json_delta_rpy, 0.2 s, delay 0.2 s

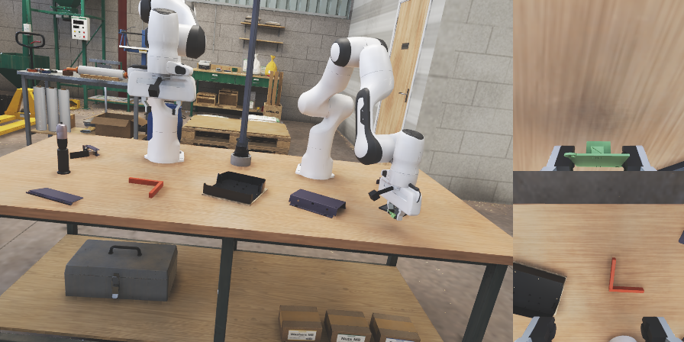R 624 -239 331, 0 0 -100, 0 -100 0, 68. L 581 558 52, 0 1 -100, -98 -22 0, 37. Camera 1781 46 527, -95 2 -30, -1 99 10

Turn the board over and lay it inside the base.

{"right": {"position": {"x": -10.7, "y": 12.2, "z": -7.1}, "rotation": {"roll": 5.4, "pitch": 0.9, "yaw": -1.8}, "grip": 0.75}, "left": {"position": {"x": -5.5, "y": -28.4, "z": 8.5}, "rotation": {"roll": -4.1, "pitch": 0.4, "yaw": 0.7}, "grip": 0.00}}
